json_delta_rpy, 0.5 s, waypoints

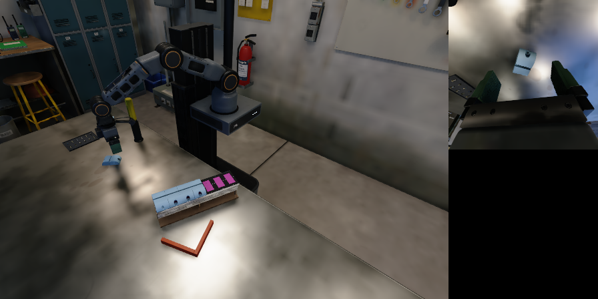R -112 -558 854, -1 0 -100, 97 -23 -1, 94. Base. Camera 786 -863 1476, -50 60 -62, 76 65 2

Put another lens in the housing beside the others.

{"arm": {"position": {"x": 0.7, "y": 0.4, "z": -23.2}}, "base": {"forward": -0.2, "left": 0.0, "turn_left": 0.0}}
